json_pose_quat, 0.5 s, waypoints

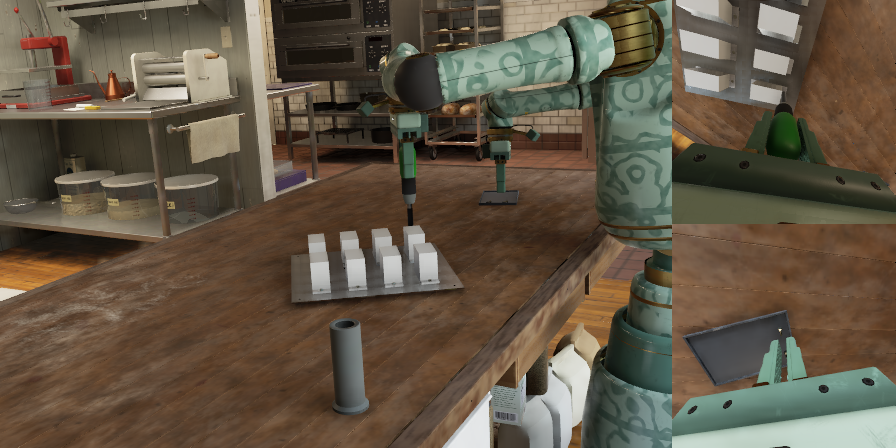R 473 -320 42, -4 14 -99, -29 95 14, 9. L 500 155 181, 1 0 -100, 57 -82 0, 34. Base. Camera -202 1546 476, 52 -82 -25, -85 -52 -7
{"right": {"position": [0.473, -0.320, 0.042], "rotation": [0.011, 0.148, -0.986, -0.072], "gripper": 0.009}, "left": {"position": [0.500, 0.155, 0.181], "rotation": [0.001, 0.954, 0.299, 0.004], "gripper": 0.034}, "base": [0.000, 0.000, 0.000]}

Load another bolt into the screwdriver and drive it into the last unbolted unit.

{"right": {"position": [0.473, -0.320, 0.037], "gripper": 0.010}, "left": {"position": [0.500, 0.155, 0.175], "rotation": [0.000, 0.954, 0.299, 0.003], "gripper": 0.001}}
